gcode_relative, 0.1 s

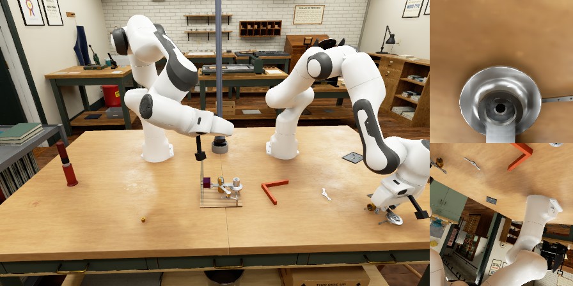R 531 -17 339, -44 75 -50, -73 -62 -30, 46. L 583 616 44, -15 -10 -98, 27 -96 6, 28. Camera 1300 -54 674, -90 2 -43, 2 100 -1

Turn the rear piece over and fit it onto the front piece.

T2 G91 G1 X-0.3 Y-0.5 Z-3.0
